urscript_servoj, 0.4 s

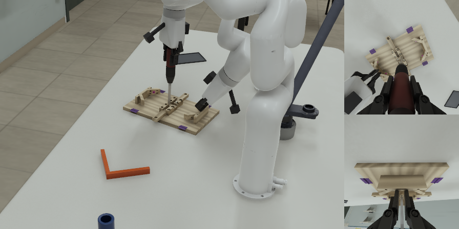R joints 35 7 36 142 -57 47 -47, 280 10 75, 53 -15 -83, 29 96 1, 11. L joints 13 8 35 110 -7 63 95, 412 -28 222, 3 2 -100, 70 -71 0, 34. Camera 65 1464 896, 19 -84 -51, -97 -24 4
servoj([0.6075, 0.1207, 0.6267, 2.4717, -0.9878, 0.8170, -0.8215]) # right
rq_move(224) # right
servoj([0.2254, 0.1335, 0.6126, 1.9272, -0.1275, 1.1048, 1.6667]) # left
rq_move(158) # left

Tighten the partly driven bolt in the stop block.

servoj([0.6067, 0.1366, 0.6209, 2.4803, -1.0094, 0.8067, -0.8018]) # right
rq_move(223) # right
servoj([0.2246, 0.1373, 0.6115, 1.9393, -0.1276, 1.0958, 1.6658]) # left
rq_move(255) # left
